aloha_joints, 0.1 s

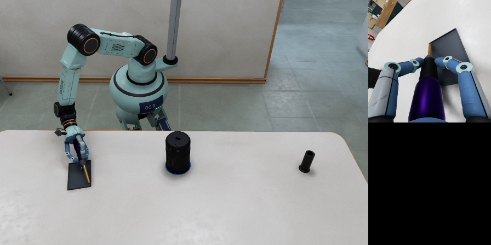R joints 76 51 109 102 70 1, 285 -471 56, 90 -7 -43, -43 -31 -85, 22, tips 0 -20 146, 17 9 146, -15 9 145. Torso joints 205. Base. Camera 1316 -610 1109, -63 40 -66, 53 85 1
[1.319, 0.890, 1.906, 1.786, 1.214, 0.019, 0.15, 0.000, -0.020, 0.146, 0.017, 0.009, 0.146, -0.015, 0.009, 0.145, 0.205, 0.000, 0.000, 0.000]

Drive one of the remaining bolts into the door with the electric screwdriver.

[1.318, 0.887, 1.904, 1.779, 1.209, 0.025, 0.14, 0.003, 0.011, 0.126, -0.020, -0.016, 0.111, 0.014, -0.010, 0.122, 0.205, 0.000, 0.000, 0.000]
